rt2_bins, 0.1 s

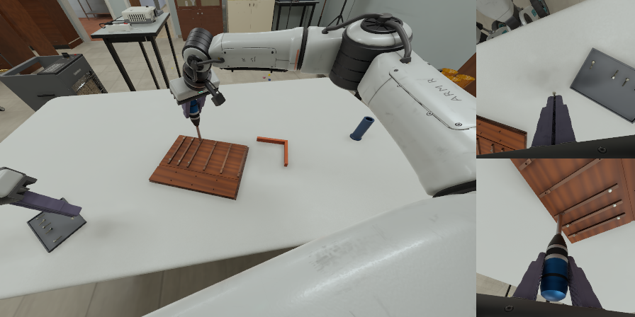R 665 -41 161, 51 17 -85, -31 95 0, 37. L 448 335 75, -2 -31 -95, 29 91 -30, 2. Base. Head -20 50. Camera 141 -26 491, 60 -22 -77, -34 -94 0

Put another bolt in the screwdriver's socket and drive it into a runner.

0 128 128 127 128 128 128 200 128 120 128 121 133 139 255 128 128 128 128 128
